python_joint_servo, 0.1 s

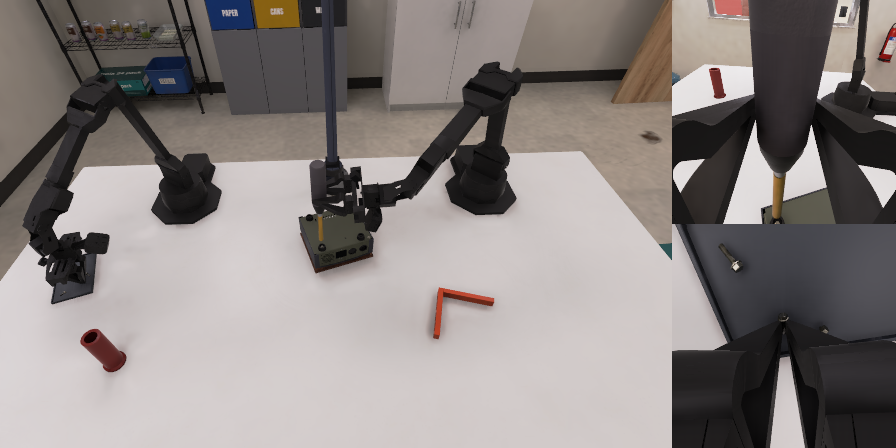R joints -32 14 115 0 51 -134, 371 -662 15, 0 0 -100, -98 -21 0, 2. L joints 47 16 100 109 46 59, 339 -34 250, -1 -100 -9, -100 1 0, 35. Camera 974 6 810, -70 0 -71, 2 100 -2
right.servo_j([-0.553, 0.241, 2.001, -0.001, 0.894, -2.332])
right.gripper.move(0.002)
left.servo_j([0.821, 0.284, 1.738, 1.902, 0.808, 1.026])
left.gripper.move(0.035)

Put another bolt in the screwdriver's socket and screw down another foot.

right.servo_j([-0.551, 0.236, 1.999, 0.002, 0.914, -2.327])
right.gripper.move(0.000)
left.gripper.move(0.025)
